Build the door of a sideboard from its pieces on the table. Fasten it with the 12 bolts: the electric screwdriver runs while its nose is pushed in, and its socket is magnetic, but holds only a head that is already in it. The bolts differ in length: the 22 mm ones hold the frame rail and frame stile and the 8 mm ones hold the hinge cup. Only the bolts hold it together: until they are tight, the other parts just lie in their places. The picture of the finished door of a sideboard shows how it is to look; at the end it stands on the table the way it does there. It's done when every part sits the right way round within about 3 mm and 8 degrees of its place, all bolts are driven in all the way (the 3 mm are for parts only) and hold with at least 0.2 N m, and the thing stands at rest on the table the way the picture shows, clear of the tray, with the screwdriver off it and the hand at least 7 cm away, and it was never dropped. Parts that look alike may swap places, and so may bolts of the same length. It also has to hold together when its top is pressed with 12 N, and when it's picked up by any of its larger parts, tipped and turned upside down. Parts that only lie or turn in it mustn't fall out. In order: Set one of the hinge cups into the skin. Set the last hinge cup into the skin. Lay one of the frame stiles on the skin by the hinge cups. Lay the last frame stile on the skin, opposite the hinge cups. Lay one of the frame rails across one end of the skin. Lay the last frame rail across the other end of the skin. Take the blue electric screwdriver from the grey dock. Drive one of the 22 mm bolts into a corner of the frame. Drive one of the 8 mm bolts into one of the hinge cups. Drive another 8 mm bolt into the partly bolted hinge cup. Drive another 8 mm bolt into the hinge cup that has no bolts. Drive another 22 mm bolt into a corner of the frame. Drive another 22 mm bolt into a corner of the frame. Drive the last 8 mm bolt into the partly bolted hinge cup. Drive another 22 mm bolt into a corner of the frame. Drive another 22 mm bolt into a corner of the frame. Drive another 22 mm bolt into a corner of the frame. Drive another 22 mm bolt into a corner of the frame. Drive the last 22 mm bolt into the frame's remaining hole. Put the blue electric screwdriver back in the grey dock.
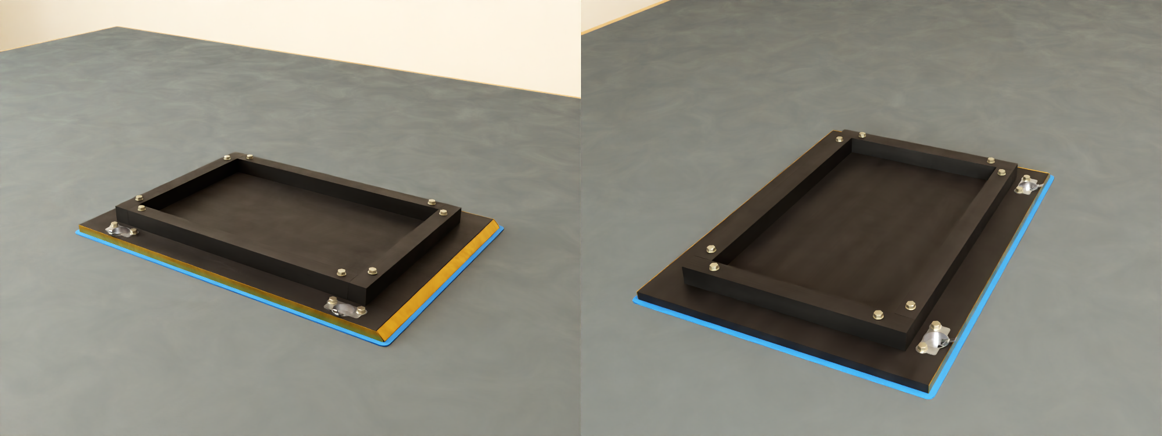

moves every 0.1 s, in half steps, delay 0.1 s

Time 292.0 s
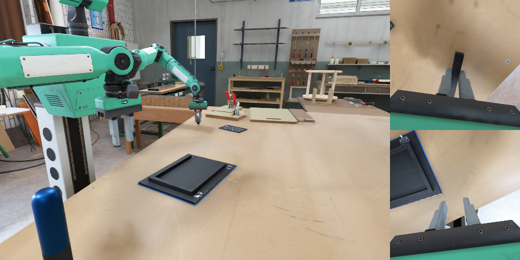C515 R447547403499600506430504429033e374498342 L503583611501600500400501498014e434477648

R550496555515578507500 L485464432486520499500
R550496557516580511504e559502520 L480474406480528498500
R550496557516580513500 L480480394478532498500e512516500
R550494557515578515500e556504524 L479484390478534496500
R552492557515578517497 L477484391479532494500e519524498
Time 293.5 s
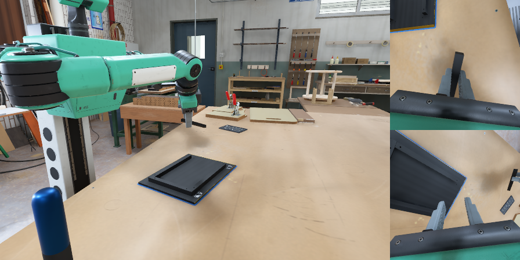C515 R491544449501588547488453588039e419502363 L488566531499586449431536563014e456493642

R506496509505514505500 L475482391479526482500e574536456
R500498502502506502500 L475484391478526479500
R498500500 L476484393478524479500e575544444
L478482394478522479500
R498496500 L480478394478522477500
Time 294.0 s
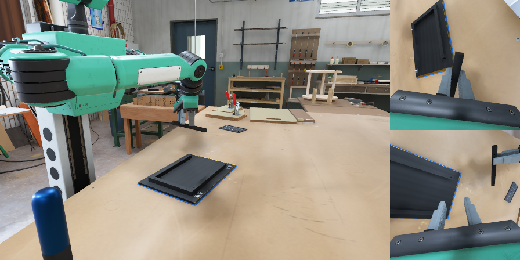C515 R493544451502587550504450587036e421501365 L481561501498574433457560567014e476504629

L476478395478522475500
L478478396478520475500
L480480396478520475500
L480482404480518476500e545548417
L482484417482514478500
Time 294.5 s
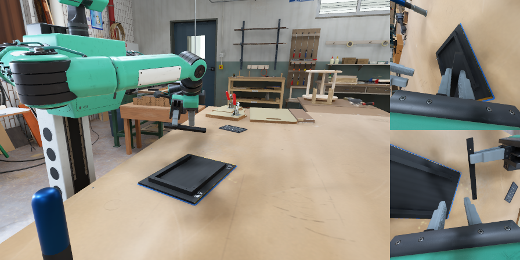C515 R494543451502587550503450587036e421502365 L475556472497559419486580559014e492519607

L486488438487508483500
L489494461492506488500
L494496480495504495500
L497498493
hold
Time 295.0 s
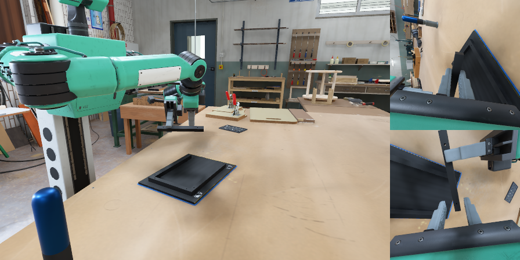C515 R494544451502587550503450587036e421501365 L472553457497550413502587550014e498527594

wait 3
L498498500500500498500
hold
R494500501
R489504502500500500503
R480512506
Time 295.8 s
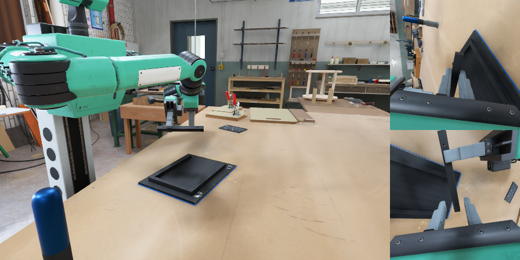C515 R493544451502587550503450587036e421502365 L472553456497550413502587550014e498527594

R469520510500500500497
R467528514
R470532516
R480528516502500500507
R489522514
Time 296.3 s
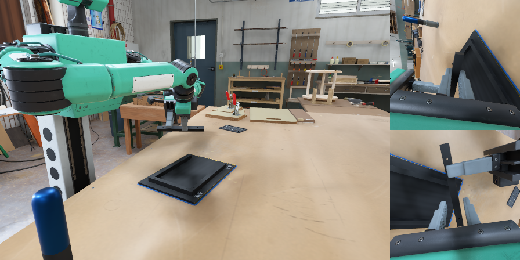C515 R487550455502587550503450587033e419505363 L472553456497550413502587550014e498527594

R496516509500500500500
R497510504
R498504502
hold
hold
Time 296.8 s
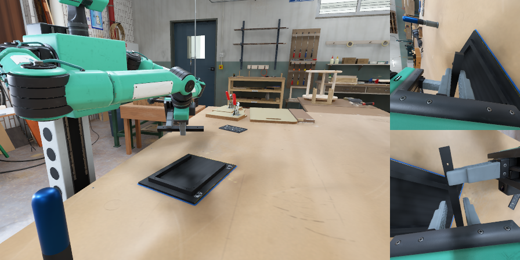C515 R486554457501586550504450586033e419507364 L472553456497550413502587550014e498527594

R498498500500500500468
hold
hold
hold
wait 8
L498498502500500500518
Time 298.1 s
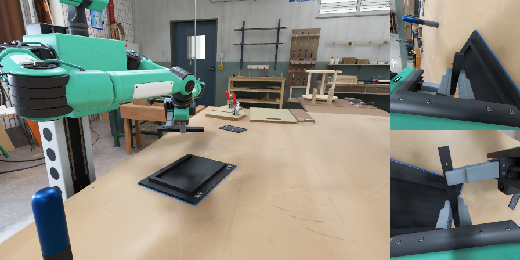C515 R486554457501586550504450586014e419507364 L472553456497550413502587550014e498528593

hold
hold
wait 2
L499496504
L498494510
L498488520
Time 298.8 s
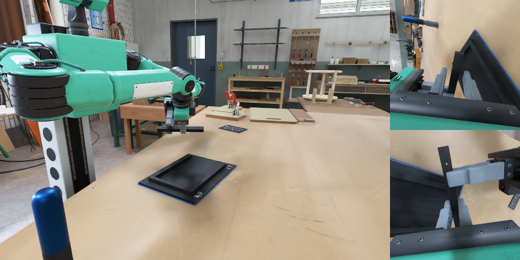C515 R486554457501586550504450586014e419507364 L472553457497550413502587550032e498527594

R500500500 L502482531
R506502501496504501500 L506478542504498501500e489456543
R517506505491508504500 L510482551512498502500
R535516507484514507500 L522494564529494508500
R553526509478520510500 L531506571547490511500
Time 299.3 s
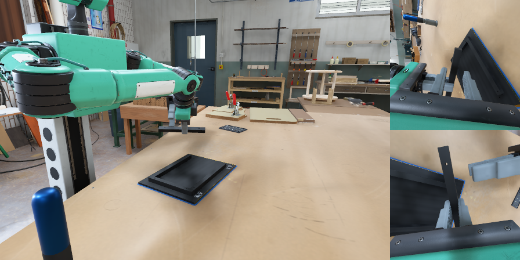C515 R488555457501588547507453588014e421506366 L474549467498553415501585553032e495518604

R571532512471528511500 L536508575555488511500
R583536515465534509500 L540508575559486512500
R587536515464534509500 L542506578557486509500e515456489
R587532513464534505500e567480611 L542504578558486507500
R577528511469532502500 L541502580558484506500e516470479
